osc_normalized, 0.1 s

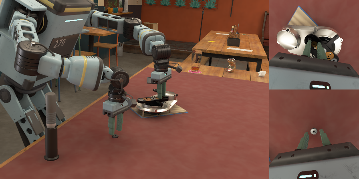R 523 -341 31, 0 0 -100, -25 -97 0, 39. L 618 10 85, 8 6 -99, -28 -96 -8, 21. Base. Camera 907 -1389 532, -28 92 -29, 95 31 6

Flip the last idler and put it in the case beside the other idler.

[0.000, 0.000, 0.000, 0.000, 0.000, 0.000, 0.30, -0.002, -0.002, 0.000, -0.015, 0.016, -0.001, 0.80, 0.000, 0.000, 0.000]
